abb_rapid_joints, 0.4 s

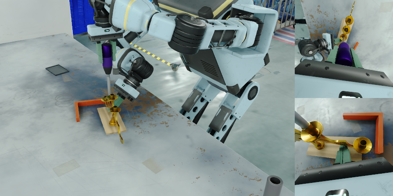R joints 84 14 -83 108 9 -93 83, 518 6 781, 72 2 -69, 3 -100 -1, 0. L joints 129 13 -80 79 95 -105 -33, 540 43 1018, 0 2 -100, 99 -17 -1, 36. Torso joints 363. Base. Camera 1000 1012 1442, -48 -73 -48, -84 54 1
T_ROB_R: MoveAbsJ [83.9,14.3,-83.2,108.1,9.3,-93.2,83.3], vmax, fine, tool0;
T_ROB_R: g_MoveTo 0.0;
T_ROB_L: MoveAbsJ [129.0,13.5,-79.6,79.1,95.5,-105.3,-32.6], vmax, fine, tool0;
T_ROB_L: g_MoveTo 36.5;
Set_torso [362.9];
Set_base [0.0,0.0,0.0];

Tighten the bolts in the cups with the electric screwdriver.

T_ROB_R: MoveAbsJ [83.5,14.3,-83.4,107.0,10.0,-92.5,83.0], vmax, fine, tool0;
T_ROB_R: g_MoveTo 5.0;
T_ROB_L: MoveAbsJ [128.9,13.3,-79.7,78.6,95.4,-105.3,-32.8], vmax, fine, tool0;
T_ROB_L: g_MoveTo 0.3;
Set_base [-0.2,0.0,0.0];
